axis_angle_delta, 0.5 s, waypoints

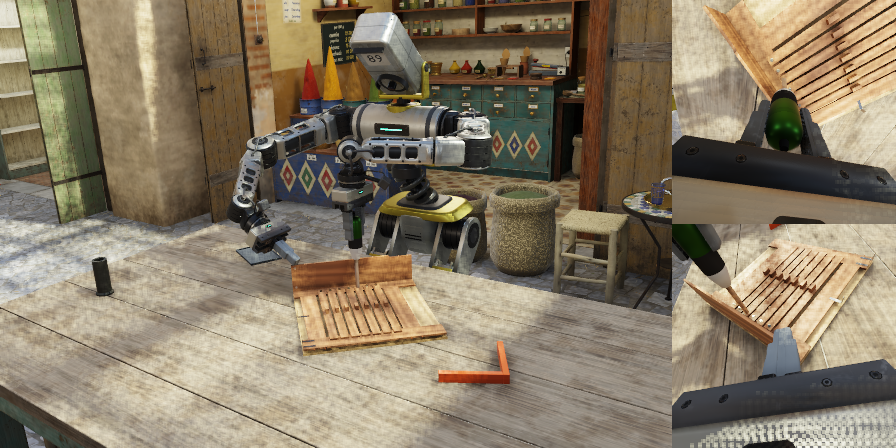R 565 -12 101, 1 85 -52, 100 -1 0, 0. L 479 117 165, 1 0 -100, 100 0 1, 35. Base. Camera 1705 1019 677, -75 -59 -30, -60 80 -6

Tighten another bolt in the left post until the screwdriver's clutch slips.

right position: 0.0 0.0 -0.5; rotation: -0.92 0.36 0.16 0.6
left position: 0.0 0.0 -0.7; rotation: -0.14 0.92 -0.37 0.3; gripper: 2.6
base: 0.0 0.0 0.0
